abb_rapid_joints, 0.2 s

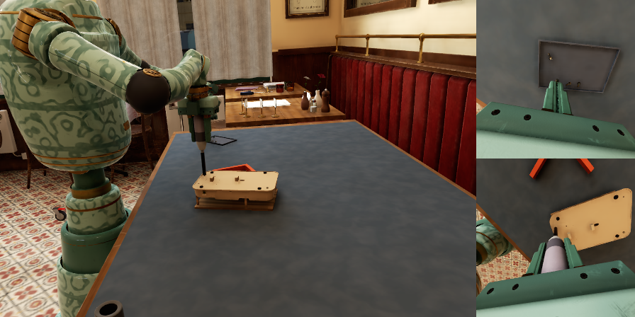R joints 67 29 -77 113 108 -121 50, 388 -94 184, 0 0 -100, 94 -33 0, 33. L joints 14 63 -26 81 90 -85 -115, 372 527 37, 0 0 -100, 61 -80 0, 2. Torso joints 374. Base. Camera 474 -1170 465, 2 95 -31, 100 -4 -6
T_ROB_R: MoveAbsJ [66.8,29.4,-76.7,113.0,108.1,-121.1,50.1], vmax, fine, tool0;
T_ROB_R: g_MoveTo 33.2;
T_ROB_L: MoveAbsJ [13.7,63.2,-25.5,80.9,89.5,-84.8,-115.0], vmax, fine, tool0;
T_ROB_L: g_MoveTo 1.7;
Set_torso [374.3];
Set_base [0.0,0.0,0.0];

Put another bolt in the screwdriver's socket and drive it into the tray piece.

T_ROB_R: MoveAbsJ [66.0,29.4,-76.4,112.7,107.2,-120.6,49.4], vmax, fine, tool0;
T_ROB_R: g_MoveTo 23.5;
T_ROB_L: MoveAbsJ [13.8,63.1,-25.5,80.9,89.5,-84.9,-115.0], vmax, fine, tool0;
T_ROB_L: g_MoveTo 0.4;
Set_base [0.1,0.2,0.0];
